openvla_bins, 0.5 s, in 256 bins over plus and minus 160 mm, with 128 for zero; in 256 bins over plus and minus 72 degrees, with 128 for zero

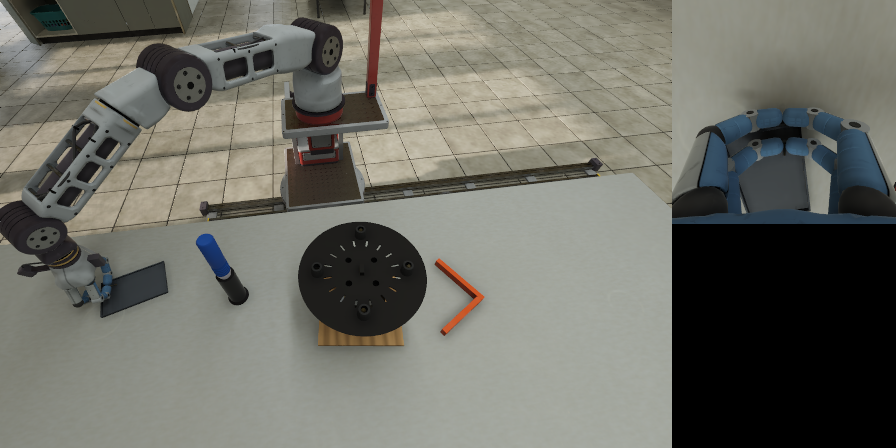R -572 159 740, -12 61 78, -30 -77 56, 0, tips 18 -9 129, 18 7 129, -18 9 130, -18 -9 130. Base. Camera 672, -3 -62 -78

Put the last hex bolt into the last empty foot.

128 124 124 128 128 127 0 128 128 128 128 128 128 128 128 128 128 128 128 128 128 128
